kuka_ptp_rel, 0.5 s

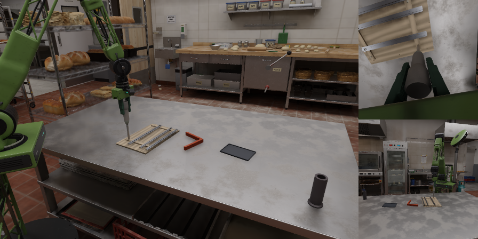R joints -7 27 135 -1 17 -119, 597 61 168, 0 0 -100, -80 -60 0, 34. Torso joints 621. Base. Camera 444 -1136 601, 33 87 -38, 93 -36 -3

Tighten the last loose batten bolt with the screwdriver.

PTP_REL {A1 0.00, A2 -0.98, A3 -0.54, A4 -0.09, A5 1.48, A6 -1.43}
GRIP(9.9)
